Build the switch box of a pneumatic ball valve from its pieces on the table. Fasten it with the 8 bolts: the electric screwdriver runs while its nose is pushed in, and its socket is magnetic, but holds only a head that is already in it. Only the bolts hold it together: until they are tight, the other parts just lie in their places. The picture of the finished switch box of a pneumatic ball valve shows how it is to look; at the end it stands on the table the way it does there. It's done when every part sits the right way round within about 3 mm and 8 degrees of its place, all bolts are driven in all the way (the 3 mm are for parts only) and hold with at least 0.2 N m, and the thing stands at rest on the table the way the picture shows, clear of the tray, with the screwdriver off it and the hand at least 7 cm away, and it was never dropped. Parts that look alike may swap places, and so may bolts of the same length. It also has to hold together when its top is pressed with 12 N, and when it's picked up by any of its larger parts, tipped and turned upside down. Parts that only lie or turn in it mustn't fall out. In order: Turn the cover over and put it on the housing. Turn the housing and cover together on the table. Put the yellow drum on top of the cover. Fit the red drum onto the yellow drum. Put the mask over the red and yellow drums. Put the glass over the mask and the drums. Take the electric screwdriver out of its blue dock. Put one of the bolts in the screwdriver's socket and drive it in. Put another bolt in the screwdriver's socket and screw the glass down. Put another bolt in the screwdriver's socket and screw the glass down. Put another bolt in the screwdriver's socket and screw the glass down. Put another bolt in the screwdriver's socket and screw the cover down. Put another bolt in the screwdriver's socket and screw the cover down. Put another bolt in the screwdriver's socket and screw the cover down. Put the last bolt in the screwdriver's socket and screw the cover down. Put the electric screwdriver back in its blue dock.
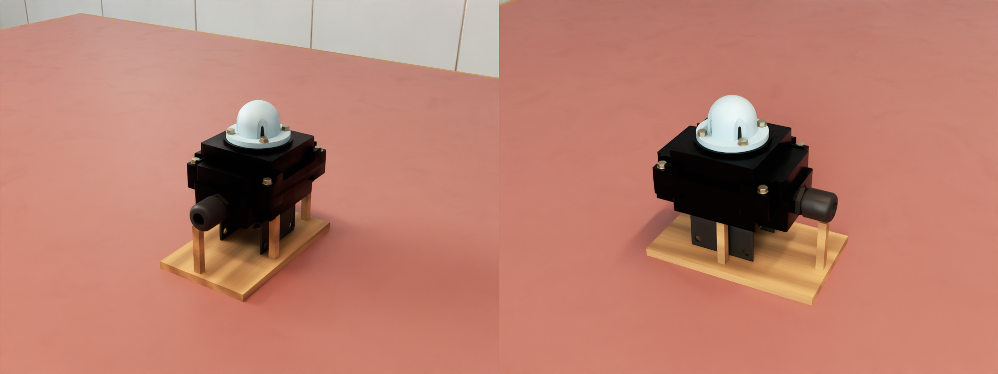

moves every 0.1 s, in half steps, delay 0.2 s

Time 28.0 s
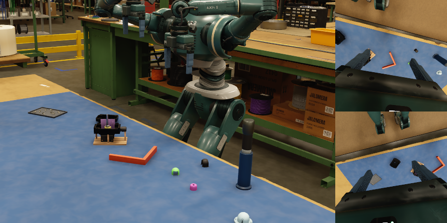C518 R467573723501600500561500421110e429548781 L513593642500600500562500422110e588535648

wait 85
B503503500
B508508500
B514514500
B519519501
B523524501
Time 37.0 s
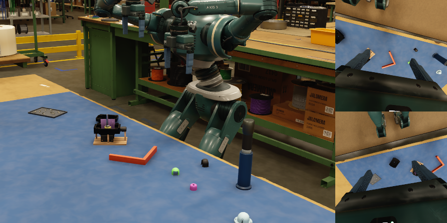C518 R467573721500600500561500421110e428548779 L512593640500600500562500422110e588535646

B527528500
B530532500
B533534501
B535536501
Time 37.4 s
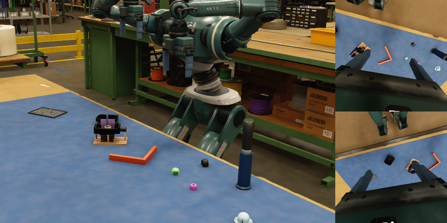C518 R465573706500600500561500421110e427548766 L511593625500600500562500422110e586535633

B536537501
B535537501
B535537501
B533535500
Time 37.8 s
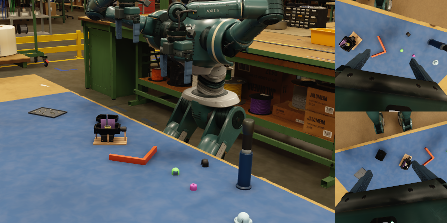C518 R463573684501600500561500421110e425548745 L509593603500600500562500422110e584535612

B532533500
B528529501
B525525501
B521521500
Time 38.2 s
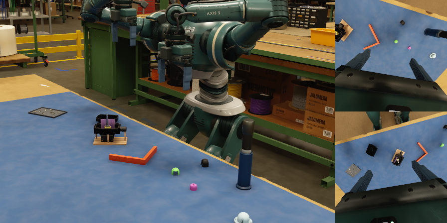C518 R461573664501600501561500421110e423548724 L507593583500600500562500422110e583535591

B516516500
B510511500
hold
hold
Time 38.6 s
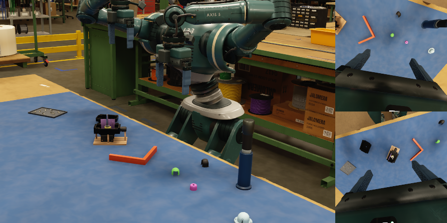C518 R460573652501600501561500421110e421548711 L506593571500600500563500422110e581535578

hold
hold
hold
hold
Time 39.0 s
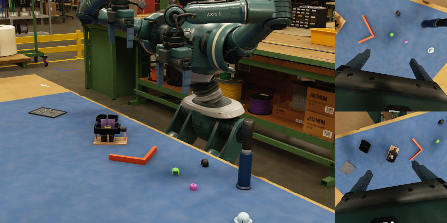C518 R460573652501600500561500421110e421548709 L506593571500600500563500422110e581535577

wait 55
R498502501500502500495
R495512509500512500500e496492521
R490524523500524500500e494484543
R484546541500544500500e491482569
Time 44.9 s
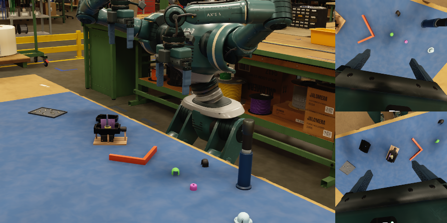C518 R460573652500600500561500421109e421548709 L506593571500600500563500422110e581535577

R480566555500564500500
R476576563500576500500e482518583
R474580564500580500500
R472582561500580500500
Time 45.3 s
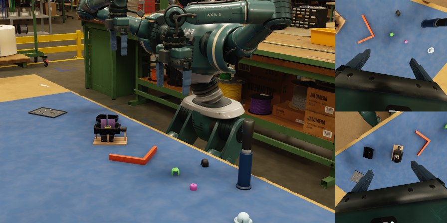C518 R457582659500600500534500406105e419546722 L506593571500600500563500422110e581535577

R472586558500582500500
R472586561500582500500
R474586567500582500500
R477590567500582500500
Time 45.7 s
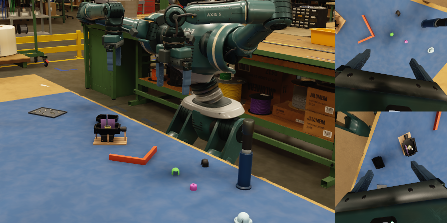C518 R451600672501600500476500403105e416553739 L506593571500600500563500422110e581535577

R478590562500582500500
R478590556500582500500
R480586555500580500500
R480590555500580500500
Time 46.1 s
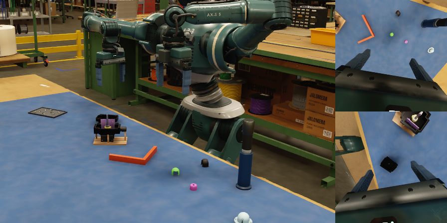C518 R446619686501600500425500434105e418564756 L506593571500600500563500422110e582535577

R479594550500578500500
R484588538500564500500
R490578526500550500500
R494552512500528500500
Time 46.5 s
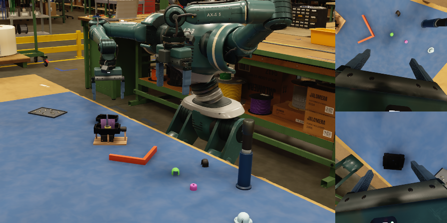C518 R442639697501600499401501487105e423573770 L506593571500600500563500422110e582535577

R497530505500512500500e497502497
R497512500 Le500498500
Re499500498
Le499492498
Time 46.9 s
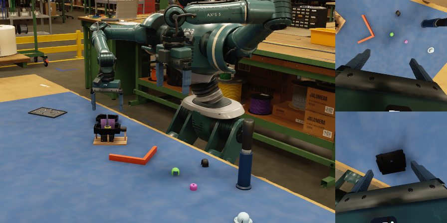C518 R440651701501600499401501512105e425576772 L506593571500600500563500422110e581536577

Re501508502
Le500492497
Re501508502
Le500494500
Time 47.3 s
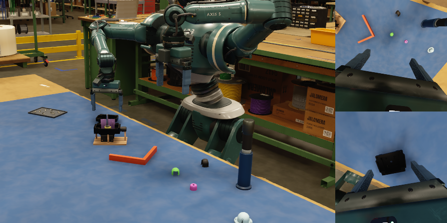C518 R440651701501600499401501512105e425575771 L506593571500600500563500422110e581535577

Re501508502
Le499492498
Re501506502
Le500494500
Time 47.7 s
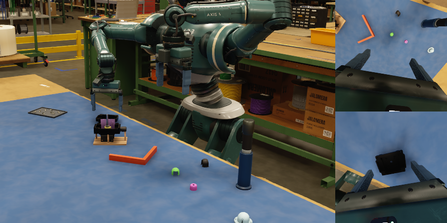C518 R440651701501600499401501511105e425575772 L506593571500600500563500422110e581536577

hold
hold
hold
hold
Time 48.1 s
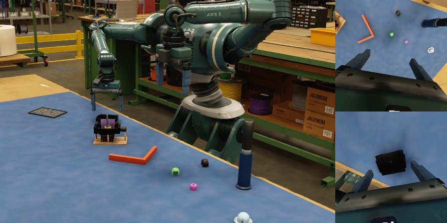C518 R440651701501600499401501511105e425575772 L506593571500600500563500422110e581535577

hold
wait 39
L503500497
L507502492498502501500
L512506486497502503500
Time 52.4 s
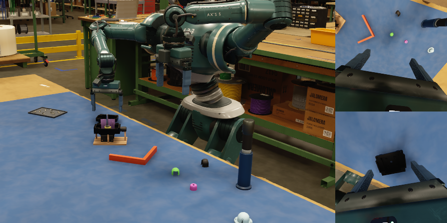C518 R440651701501600499401501511105e425575771 L506593571500600500563500422110e581535577

L517508479494504502500e520506502
Re501506502 L520510474493504503500
L525514470491506505500e531510506
L529520466491508505500e536510507
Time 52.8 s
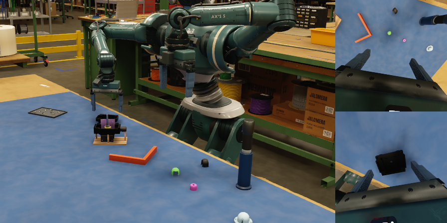C518 R440651701501600499401501511105e425575771 L509594567498600497561498421110e584536577

L532522464491512505500e538514506
L532528464491514505500e541528506
L534532465489516506500e543534506
L532538469488518507500e546538507
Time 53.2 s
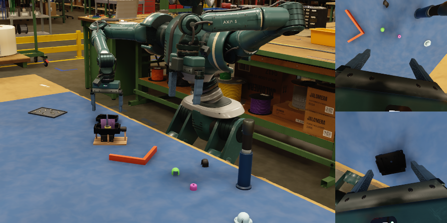C518 R440651701501600499401501511105e425575771 L516599560494599491555496417110e592540578

L527542473488522507500e543544506
L518548478488526507500e539552504
L503550482486530511500e534558504
L486552488484534518500e530566502
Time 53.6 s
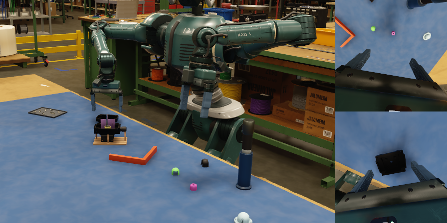C518 R440651701501600499401501511105e425575772 L522607554487598484543491410110e601548579

L459548494482538525500e522576498
Re500506500 L428534499478540533500e509582495
L394518505472542545500e495586491
Re501506502 L364490516468542556500e483588488
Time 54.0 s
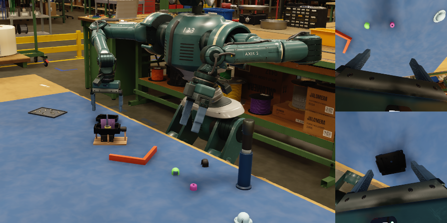C518 R440651701501600499401501511105e425575771 L517618551467592478520484403110e607562580

L344456533464546567500e467582485
L325426553456554576500e451580480
L337400574449556574500e443566479
L365384590435556570500e438548480
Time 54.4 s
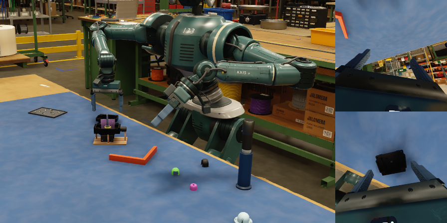C518 R440651701501600499401501511105e425576772 L488614556426563476499464407110e604580577

L390380606419558565500e438534480
L422392611404556556500
L450412610394548549500
L473436607387540547500
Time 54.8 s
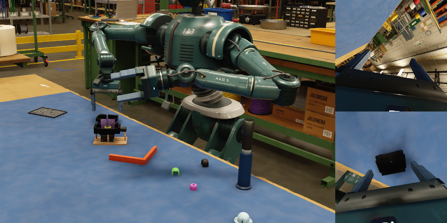C518 R440651701501600499401501511105e425577772 L461591575401512495493421440110e591592573

L488460600387534544500
L498482594389530540500
L507498589392528541500
L512512585396528540500
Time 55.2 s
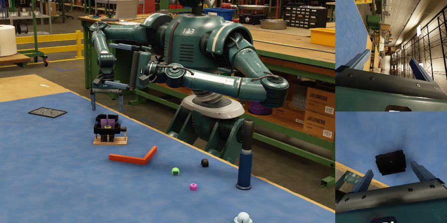C518 R440651701501600499401501511105e425577772 L455579597404488526517403517110e582593570

L517526579400528539500
L519536569408528535500
L522544562414528533500
L523548554421528533500
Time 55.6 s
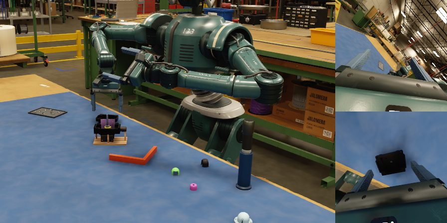C518 R440651701501600499401501511105e425577772 L458582614416491553549448570110e578590568

L525552544427528530500
L523552532434528527500e489486496
L520548525442526523500
L518544519451522519500
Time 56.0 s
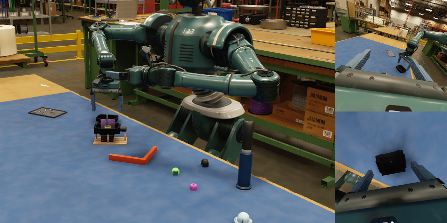C518 R440651701501600499401501511105e425577772 L463592625429509569570505571110e575588567

L517540515458520515500
L516534510464518513500
L512528506472514510500e495488497
L510518502482510507500
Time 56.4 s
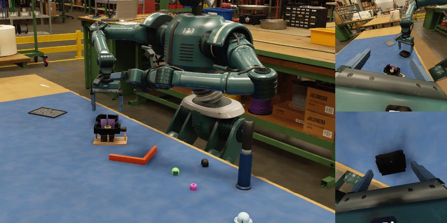C518 R440651701501600499401501511105e425576772 L466601629438525575577538551110e573586567

L506510501490506503500
L502504499496502501500
hold
hold
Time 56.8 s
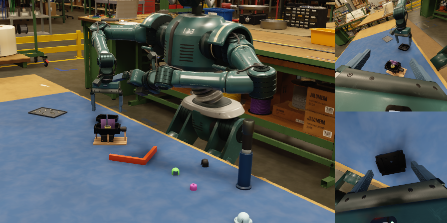C518 R440651701501600499401501511105e425576772 L468605630442531575578547541110e572585566

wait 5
R500502500
R500508500
R500518500
R501532502
R501538502
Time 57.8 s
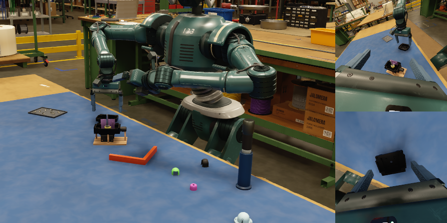C518 R440652701501600499401501511105e425577772 L468604630442531575578547541110e572584566

R501534502
R501526502
R501516502
R500506500500500500460
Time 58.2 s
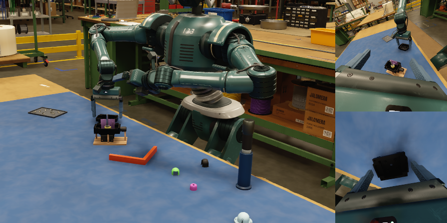C518 R441659701501600499401501511105e424579770 L468604630442531575578547541110e572584566

R499500498500500500460
R499500498500500500460
R499500498500500500460
R500500500500500500490
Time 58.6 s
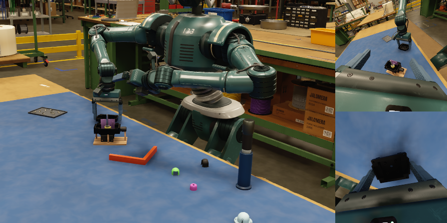C518 R441661701501600500401501511093e424580770 L468604630442531575578547541110e572584566

R500500500500500500490
R500500500500500500490
hold
R500496500
R502486499
R502470493495502497500
R508444478482504487500
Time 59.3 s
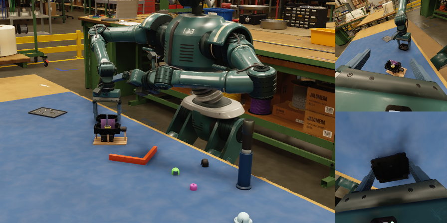C518 R440661701501600500401501511090e424580770 L468604630442531575578547541110e572584566

R516426462467506472500
R524422437451508458500
R528422413439512446500
R531418398434512440500
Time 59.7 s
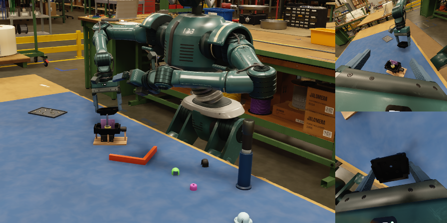C518 R443648696515597483402517513090e427577776 L468604630442531575578547541110e572584566

R533416394433510439500e496502495
R535424397436510439500
R534432401440510441500
R532436405442506441500
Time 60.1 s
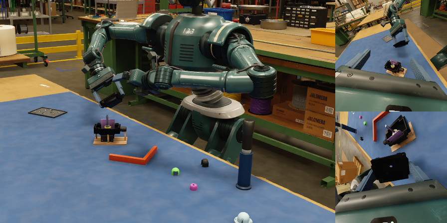C518 R450631675548565441420560501090e430576780 L468604630442531575578547541110e572584566

R529434405441504439500 L500500500500502500476
R524438409444504440500 L498502501
R521444414445502441500 L497502505
R516456433454502452500 L492504512
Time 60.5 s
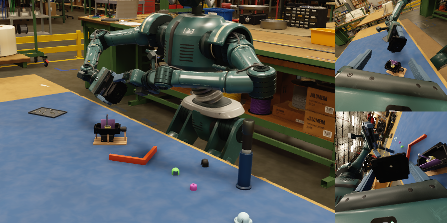C518 R456618655562511422452584473090e425586770 L468604630442531575579547541100e572584566

R513472456468502467500 L485508520
R510486477483500483500 L483510521498500501500
L485508517
R500498497499500498500 L490504510
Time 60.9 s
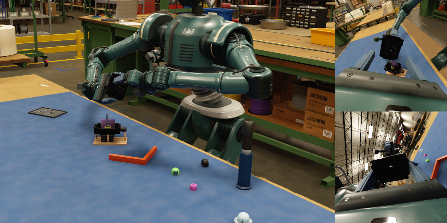C518 R459610642558470424477583450090e426605757 L466606633442531576579547541086e569585566

hold
hold
hold
hold
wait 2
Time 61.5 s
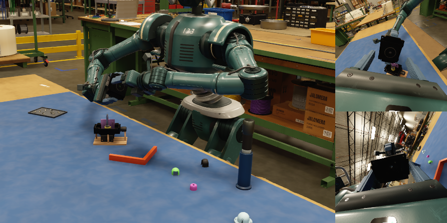C518 R459609642558469425478583449090e426607755 L464607635442532575578547540086e566586566

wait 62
L498500501
L495502504501500502500
L491502508
L485504517
L480504523
L480506523
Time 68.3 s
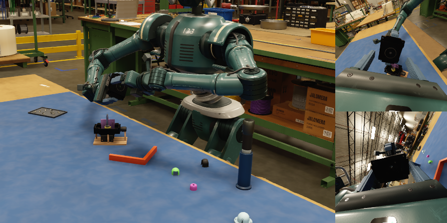C518 R459609642558469425478583449090e426607755 L463607635442531576578547541086e565586566

L482508522
L485508520
L490506516
L493504511
